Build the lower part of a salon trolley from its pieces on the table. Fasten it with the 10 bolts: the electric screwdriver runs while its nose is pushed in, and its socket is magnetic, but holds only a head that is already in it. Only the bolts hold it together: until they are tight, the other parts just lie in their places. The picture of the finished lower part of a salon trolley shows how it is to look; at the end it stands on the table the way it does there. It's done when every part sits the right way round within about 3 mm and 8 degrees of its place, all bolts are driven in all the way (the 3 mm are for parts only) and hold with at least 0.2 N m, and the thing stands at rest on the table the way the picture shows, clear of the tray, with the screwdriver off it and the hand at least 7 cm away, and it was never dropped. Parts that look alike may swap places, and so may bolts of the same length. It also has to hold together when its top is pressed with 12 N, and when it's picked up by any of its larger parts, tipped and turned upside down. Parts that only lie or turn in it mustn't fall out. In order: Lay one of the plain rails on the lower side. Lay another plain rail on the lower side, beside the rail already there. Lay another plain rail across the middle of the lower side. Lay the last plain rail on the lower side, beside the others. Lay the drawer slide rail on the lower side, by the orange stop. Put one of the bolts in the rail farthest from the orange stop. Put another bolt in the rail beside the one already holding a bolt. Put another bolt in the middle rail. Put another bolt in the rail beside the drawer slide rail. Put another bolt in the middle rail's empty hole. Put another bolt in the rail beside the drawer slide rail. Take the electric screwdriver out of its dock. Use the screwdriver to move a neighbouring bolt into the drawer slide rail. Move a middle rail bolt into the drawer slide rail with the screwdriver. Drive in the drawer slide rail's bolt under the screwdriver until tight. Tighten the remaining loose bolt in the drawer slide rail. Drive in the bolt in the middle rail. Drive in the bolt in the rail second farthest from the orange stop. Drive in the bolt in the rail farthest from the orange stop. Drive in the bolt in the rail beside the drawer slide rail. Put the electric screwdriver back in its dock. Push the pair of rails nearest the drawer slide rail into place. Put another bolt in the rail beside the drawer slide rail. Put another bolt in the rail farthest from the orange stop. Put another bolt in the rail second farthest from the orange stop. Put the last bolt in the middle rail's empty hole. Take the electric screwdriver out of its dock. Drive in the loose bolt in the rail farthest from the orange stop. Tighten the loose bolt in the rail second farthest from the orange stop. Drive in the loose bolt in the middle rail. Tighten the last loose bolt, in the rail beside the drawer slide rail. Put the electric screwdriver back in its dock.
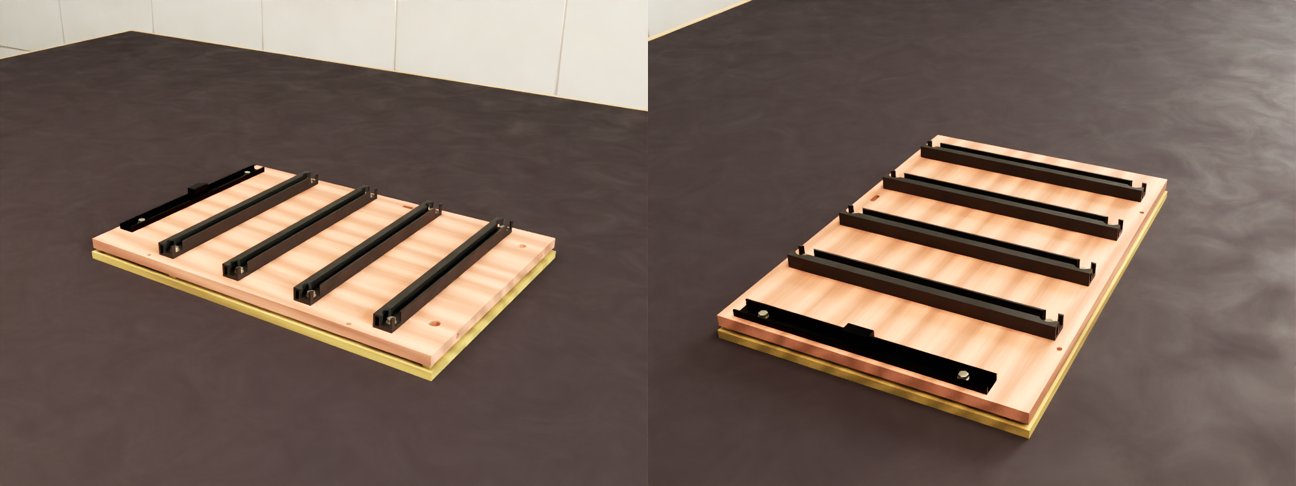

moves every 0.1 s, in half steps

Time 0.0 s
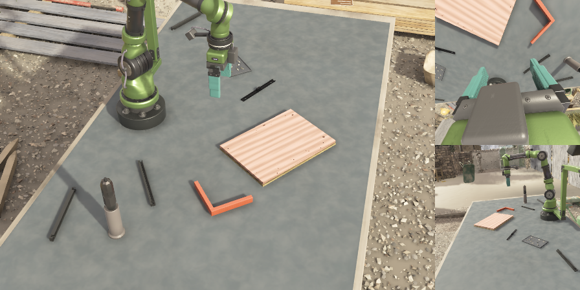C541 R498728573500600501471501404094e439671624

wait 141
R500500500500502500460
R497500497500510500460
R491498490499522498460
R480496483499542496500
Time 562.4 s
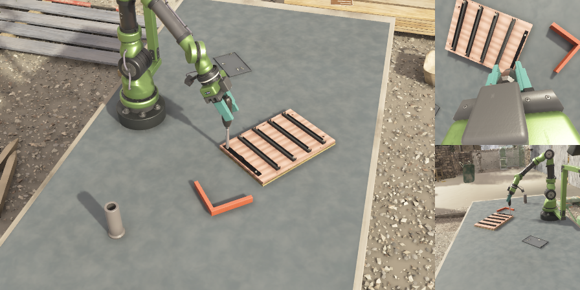C541 R506761581546588484465502406035e428669631

hold
R499500503
R501500502
hold
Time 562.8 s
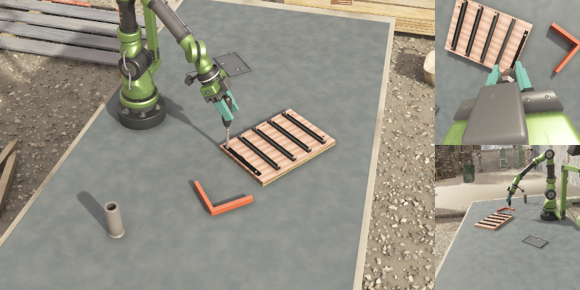C541 R506761581546588484465501406035e428669631

R502502499
hold
R498502501
hold
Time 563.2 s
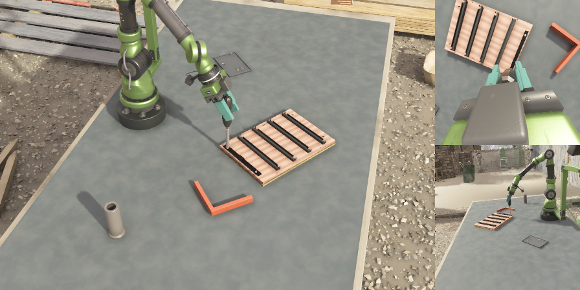C541 R506761581545588484465501406035e428669631

hold
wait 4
R502504499
R504506499
R504508499
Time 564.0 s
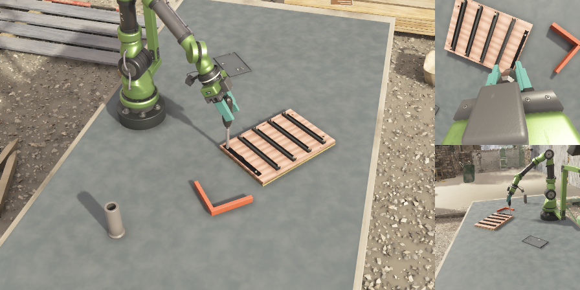C541 R507762581545588484465501406035e429669631

R502510499
R500510500
R500510500
R500510500
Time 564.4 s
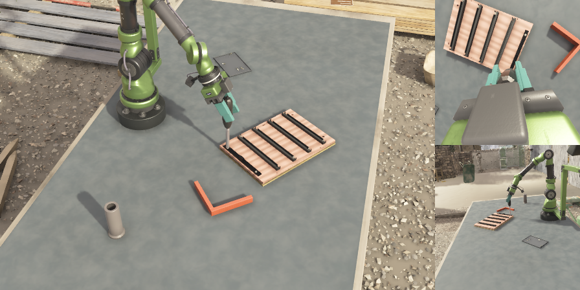C541 R507762581545588484465501406035e430669630

hold
R500512500
hold
R501512502
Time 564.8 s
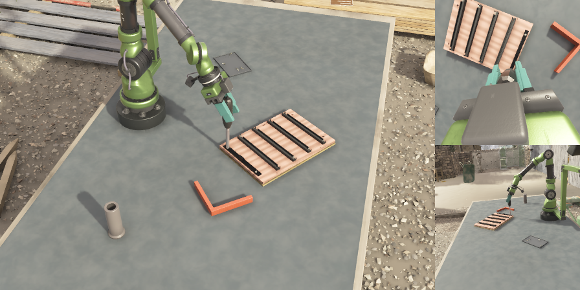C541 R507762581545588484465501406035e430669630

hold
hold
R500512500
hold
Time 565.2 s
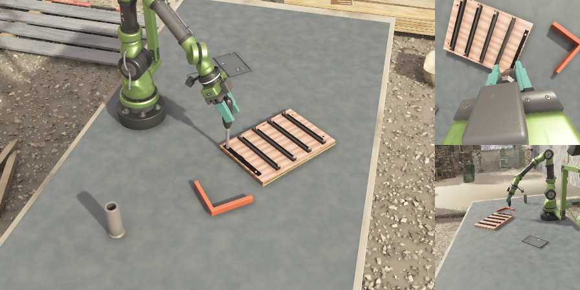C541 R507763581545588484465501406035e430669630

hold
hold
hold
R501512502
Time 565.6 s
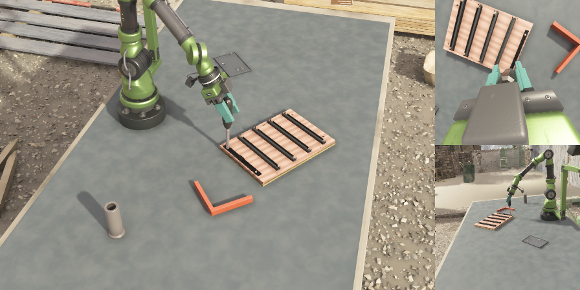C541 R507763581545588484465501407035e430669630

hold
hold
hold
hold
